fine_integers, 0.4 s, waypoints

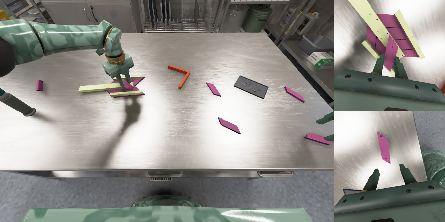R 386 -557 74, 1 9 -100, -97 24 2, 56. L 641 197 54, 0 1 -100, 73 -68 0, 27. Base. Head 0 56. Camera 191 0 480, 56 0 -83, 0 -100 0
38578,-55685,7447,-18900,24282,1067,5608,64094,19656,5392,-28795,-12454,-90,2666,0,0,0,-16,9764

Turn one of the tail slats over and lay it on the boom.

38272,-59258,6054,-17697,25961,-48,5608,64077,19613,5402,-28791,-12465,-74,6,0,0,0,-12,9763
